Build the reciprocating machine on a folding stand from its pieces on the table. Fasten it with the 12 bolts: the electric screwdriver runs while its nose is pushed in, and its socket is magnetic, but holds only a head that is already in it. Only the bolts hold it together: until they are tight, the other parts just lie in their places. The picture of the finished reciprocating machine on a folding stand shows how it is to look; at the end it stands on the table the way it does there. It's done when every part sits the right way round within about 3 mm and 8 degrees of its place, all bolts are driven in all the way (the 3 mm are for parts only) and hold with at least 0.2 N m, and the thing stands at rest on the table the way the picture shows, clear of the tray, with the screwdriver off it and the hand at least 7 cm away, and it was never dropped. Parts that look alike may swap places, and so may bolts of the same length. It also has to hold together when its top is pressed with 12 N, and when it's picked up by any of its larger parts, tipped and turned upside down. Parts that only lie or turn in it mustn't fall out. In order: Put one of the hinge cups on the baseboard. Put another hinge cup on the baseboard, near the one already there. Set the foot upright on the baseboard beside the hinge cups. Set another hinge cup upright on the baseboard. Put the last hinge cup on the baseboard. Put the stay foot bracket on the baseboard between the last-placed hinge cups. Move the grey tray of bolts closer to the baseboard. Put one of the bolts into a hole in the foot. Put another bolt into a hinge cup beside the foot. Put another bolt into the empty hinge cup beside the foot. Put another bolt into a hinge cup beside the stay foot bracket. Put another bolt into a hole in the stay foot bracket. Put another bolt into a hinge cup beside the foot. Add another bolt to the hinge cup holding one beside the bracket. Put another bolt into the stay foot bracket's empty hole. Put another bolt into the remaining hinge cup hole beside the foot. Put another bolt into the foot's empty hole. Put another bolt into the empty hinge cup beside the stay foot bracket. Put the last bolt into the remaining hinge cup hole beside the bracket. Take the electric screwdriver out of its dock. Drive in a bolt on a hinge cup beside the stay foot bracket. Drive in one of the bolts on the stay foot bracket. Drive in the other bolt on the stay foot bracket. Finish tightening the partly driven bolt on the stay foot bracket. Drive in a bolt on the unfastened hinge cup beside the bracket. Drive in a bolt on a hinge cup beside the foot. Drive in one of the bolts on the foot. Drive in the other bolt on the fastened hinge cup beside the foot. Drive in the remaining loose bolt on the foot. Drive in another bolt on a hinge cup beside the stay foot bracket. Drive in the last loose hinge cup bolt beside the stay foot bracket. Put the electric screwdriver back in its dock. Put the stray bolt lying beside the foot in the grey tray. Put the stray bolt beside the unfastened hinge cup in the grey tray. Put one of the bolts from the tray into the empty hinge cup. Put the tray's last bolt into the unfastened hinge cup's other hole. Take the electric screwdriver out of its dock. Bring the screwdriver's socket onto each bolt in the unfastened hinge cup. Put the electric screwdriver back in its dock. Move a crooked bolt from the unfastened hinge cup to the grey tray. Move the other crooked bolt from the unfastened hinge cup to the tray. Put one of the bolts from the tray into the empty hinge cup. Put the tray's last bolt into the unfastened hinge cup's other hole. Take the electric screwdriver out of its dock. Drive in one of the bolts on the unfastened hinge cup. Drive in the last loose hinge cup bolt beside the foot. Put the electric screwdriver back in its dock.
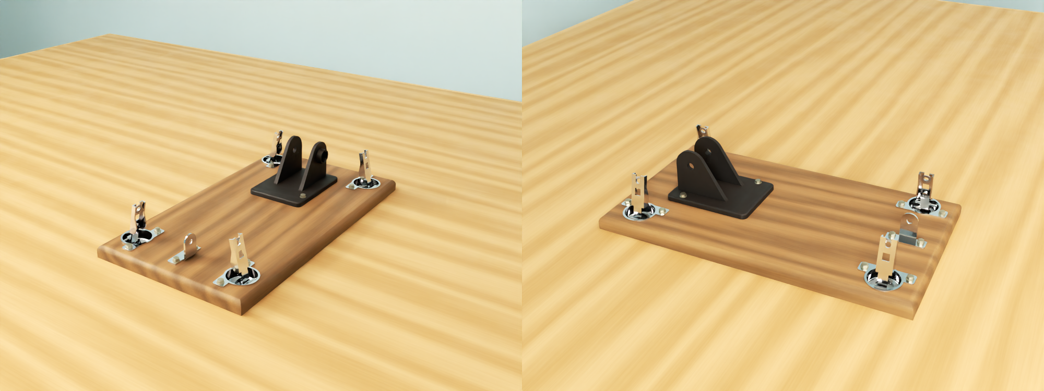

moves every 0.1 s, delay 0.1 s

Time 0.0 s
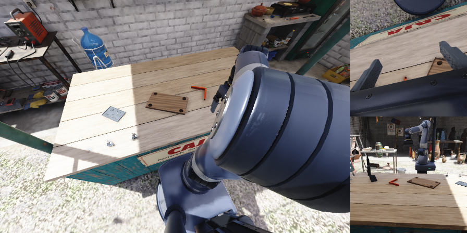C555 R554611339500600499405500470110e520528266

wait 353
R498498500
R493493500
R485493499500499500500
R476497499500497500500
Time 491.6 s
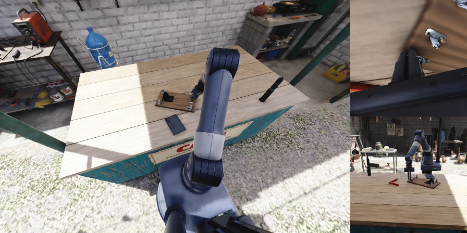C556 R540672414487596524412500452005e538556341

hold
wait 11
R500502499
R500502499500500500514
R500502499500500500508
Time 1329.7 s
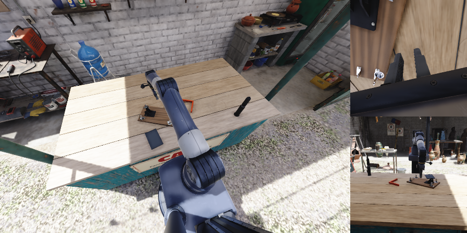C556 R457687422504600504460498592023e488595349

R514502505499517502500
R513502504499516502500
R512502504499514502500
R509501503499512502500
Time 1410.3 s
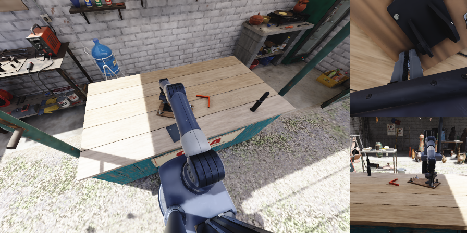C556 R482709427501600500447500415007e504608357

hold
hold
hold
hold
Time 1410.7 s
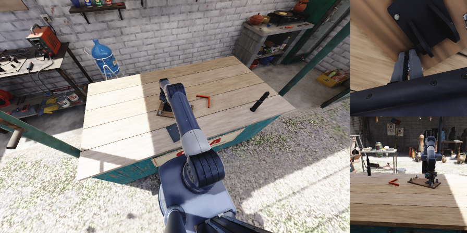C556 R482709427501600500447500415007e504608357

hold
hold
hold
hold
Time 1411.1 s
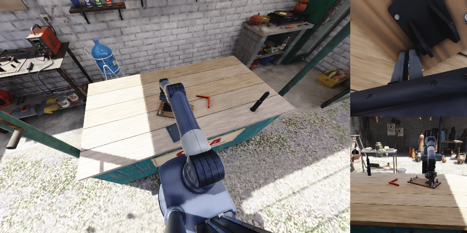C556 R482709427501600500447500415006e504608357

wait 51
R500499500501500502500
R501498500501500504500
R501498499501500505500
R501498499501500505500
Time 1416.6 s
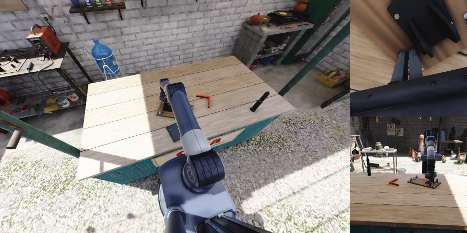C556 R482709427498600501447499415006e505607357

R500498499501500505500
R500497500501500505500
R500497500501500504500
R500496499501500504500
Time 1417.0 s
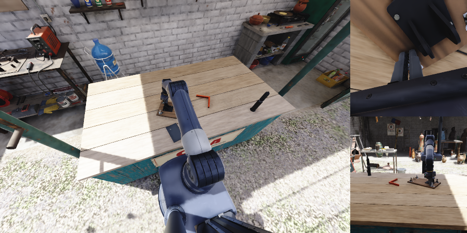C556 R482708427490600502447497415006e507604357

R500497499
hold
hold
hold
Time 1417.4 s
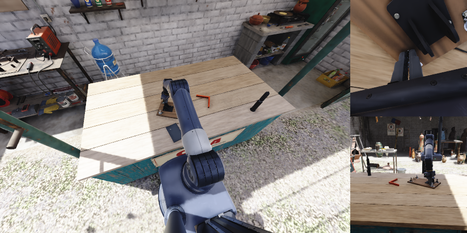C556 R481707427487599503447495415006e508602357

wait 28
R500497499
R500496499
R500495499
R501494499
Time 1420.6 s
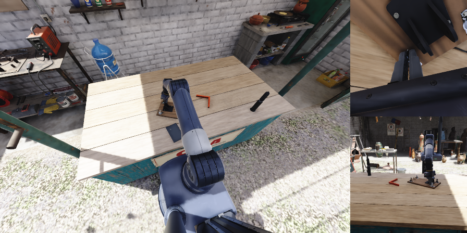C556 R481706427487599503447496415006e508602357

R501490500
R500485500
R500479498
R502475495
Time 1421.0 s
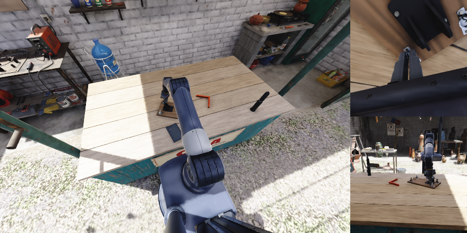C556 R481702427487599503447496415006e508599357

R504470489500500499500
R507466481499499498500
R511468469498498494500
R514473459497496491500
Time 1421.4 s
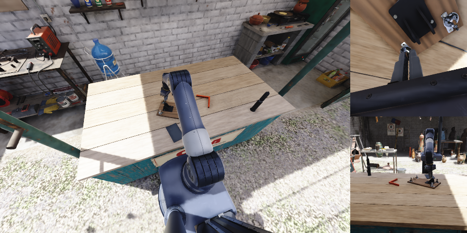C556 R483690423488599503448496415006e508585353

R516482452497495488500
R518491449496495487500
R518499449496495486500
R518505450496494485500
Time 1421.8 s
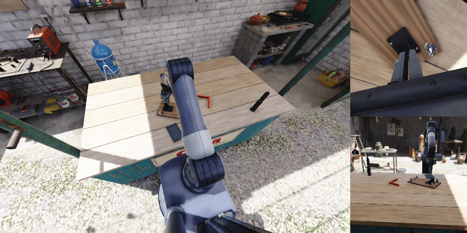C556 R489682404504600499453501412006e507568344

R518511449496494485500
R517516451496495486500
R516523455496495488500
R515529459496495489500
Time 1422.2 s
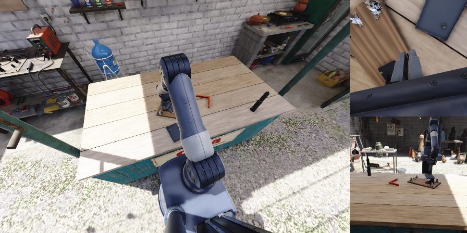C556 R497686382526597495461505408006e502562338

R512532466497497491500
R508532476499498494500
R505531483
R503526490
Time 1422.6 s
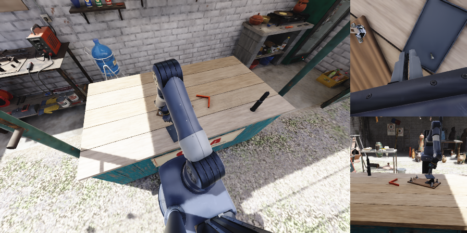C556 R502700368539592493467507406006e496569340

R502519495500500500500
R501514497
R501507499
R501502500
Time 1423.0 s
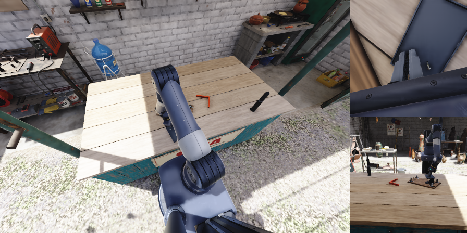C556 R503710365540591493467507406006e493576343

hold
hold
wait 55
R500499499500500500514
R500499499500500500507
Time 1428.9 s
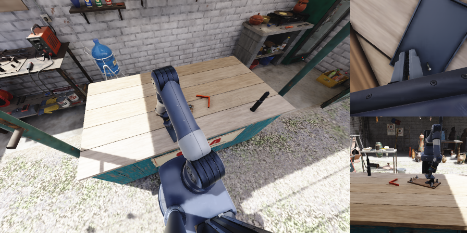C556 R503710365540591493467507406006e493577344

hold
hold
hold
R501499500
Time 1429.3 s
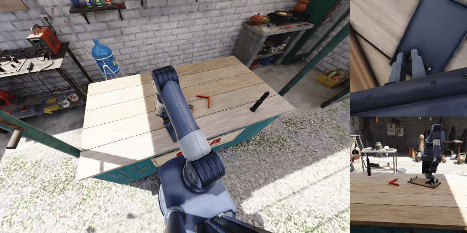C556 R503710365540591493467507406013e493577344

R501497500
R501494499
R501492499
R500488499
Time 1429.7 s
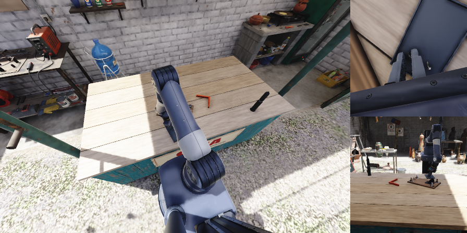C556 R503709365540591493467507406013e494576343

R499483499500500499500
R496481500498499496500
R493482501496498491523
R492487502495498487500
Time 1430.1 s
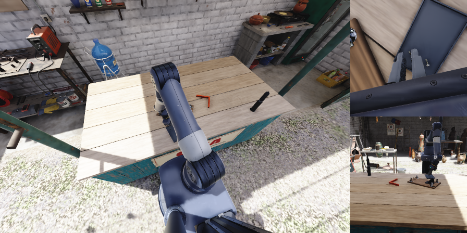C556 R502703365542590492468507405013e493572341

R492491501495497485500
R493494501494497484500
R493496501494497483500
R494498501494497483500
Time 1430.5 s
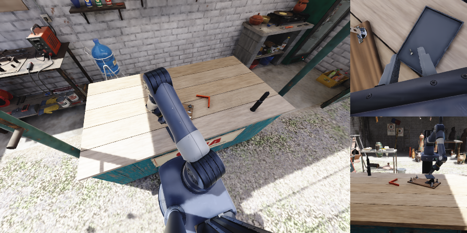C556 R498698366561578487473505404036e485578339

R495499501495497484500
R496501501495497484500
R497503500495497486500
R499505500496498488500
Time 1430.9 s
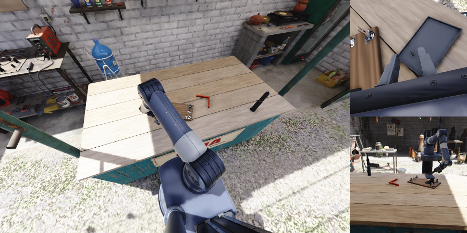C556 R495698367579560485479503402036e477591340

R501506500496499490500
R503508499497499494500
R505509498499499497500
R505506498
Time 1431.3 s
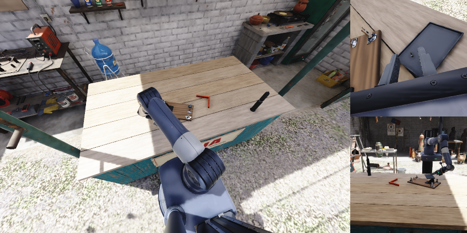C556 R495701367587546483481500402036e474603340

hold
R502500500500500500500
hold
hold
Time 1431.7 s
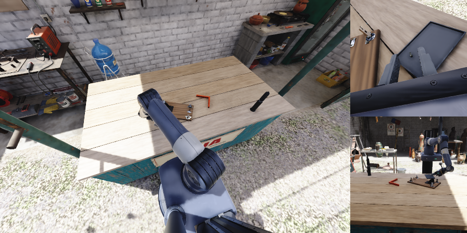C556 R496702366588545484481500402036e474604341

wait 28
R502500499500499500477
R507503498500496500500
R510505497500494500500
R511506496500494500500
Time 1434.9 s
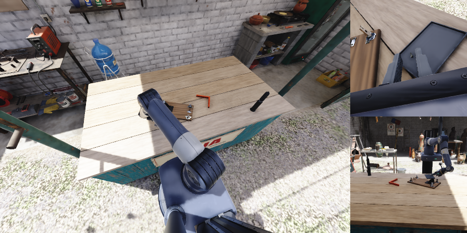C556 R497703366588545486484500401022e474604341

R509507497500494500500
R507507498500494500500
R506506499500495500500
R504506499500496500500
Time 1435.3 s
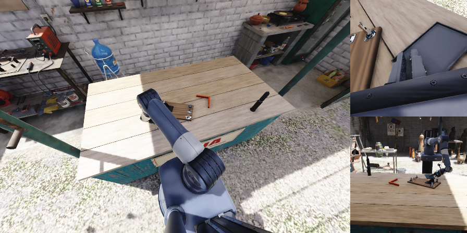C556 R501706365589545494493500400013e473604340

R503506499
R502504499
R501503500
R501502500
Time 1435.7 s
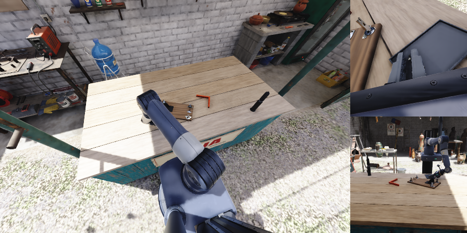C556 R502709365589545497497500400013e473606340

R501502499
R501501499
R501501499500499501500
R501501500500499501487
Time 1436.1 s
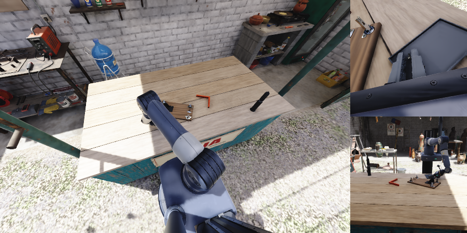C556 R502710365590545497497500400013e473606340

hold
hold
hold
R501501499
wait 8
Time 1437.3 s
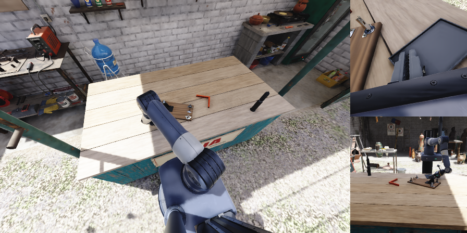C556 R502710365589545498498500400006e473606340

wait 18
R501500499
R500494500
R499485503500501501500
R497477508502503501500
R496474512504505501500
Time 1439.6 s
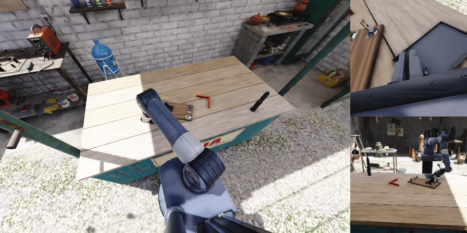C556 R502705366589546497496501400006e473603340

R494478515507508502500
R493481518510512503500
R493486517511513504500
R493489515512513504500
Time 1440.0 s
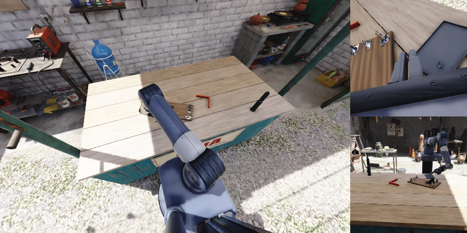C556 R498696374586550490482512402006e476597341

R494491514512514504500
R495492514511514504500
R495493514511514504500
R495494513512513504500
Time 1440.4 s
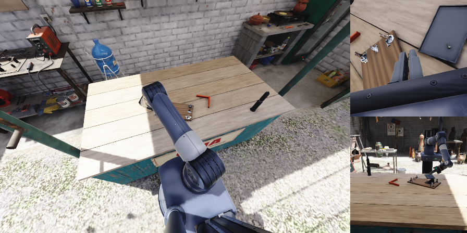C556 R495693380580557482461527412006e480596343

R494495513512513504500
R494495513512514504500
R495496512511513504500
R494496512511513504500
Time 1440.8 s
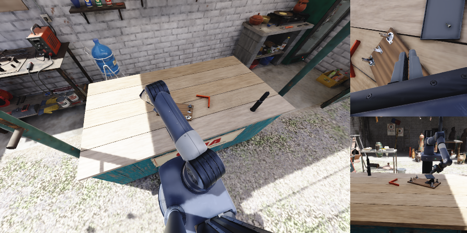C556 R492691386572565477443538428006e483596345

R494496513512514504500
R495497513512514504500
R495497513511513504500
R495497512511513504500
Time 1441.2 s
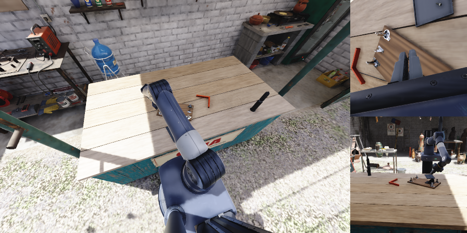C556 R489690392563573475427546449006e486596347

R494498512512514504500
R494497513512514505500
R494498513511513505500
R494498513512513504500
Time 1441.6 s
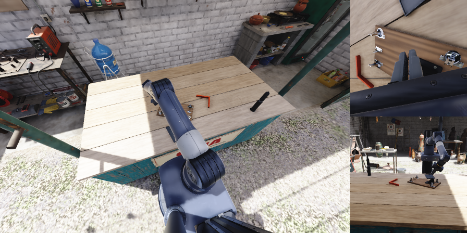C556 R486689398553581477416547473006e489595348

R494499513512513504500
R494499513511513504500
R495499513511513504500
R495500512512514504500
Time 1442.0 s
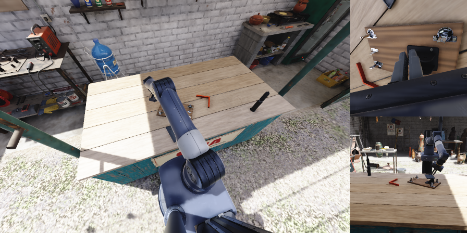C556 R483689404545588481411545499006e490594349

R494500513512514505500
R494501513511513504500
R494501513511513504500
R493501513512514504500
